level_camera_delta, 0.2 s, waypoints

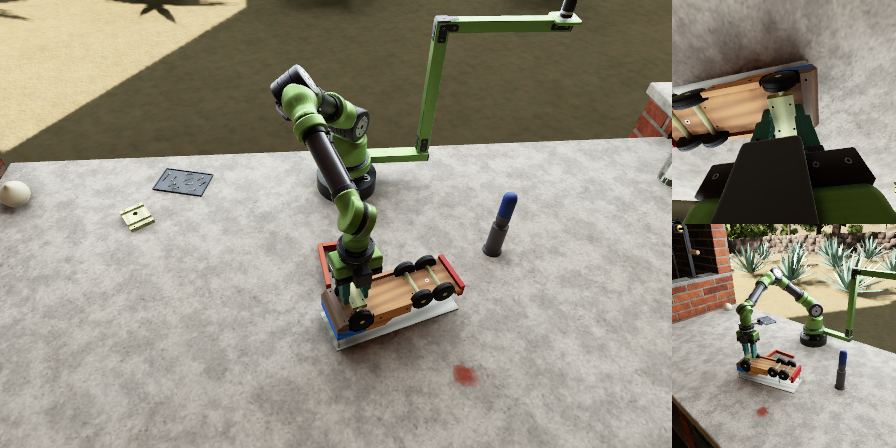R 42 805 590, 1 100 1, -93 1 -36, 31. Camera 1685, 0 71 70, 100 -1 0

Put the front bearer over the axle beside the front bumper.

R500505500500500500469
